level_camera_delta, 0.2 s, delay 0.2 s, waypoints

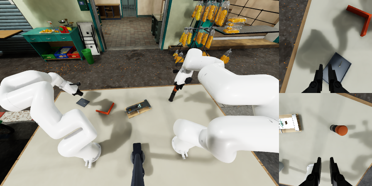R 308 514 507, 0 100 -1, 93 0 36, 21. L -596 710 606, 50 86 6, 20 -5 -98, 13. Camera 805, 0 76 65, 100 0 0

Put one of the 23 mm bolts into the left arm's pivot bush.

R500500500499500499500 L476538478507515490501
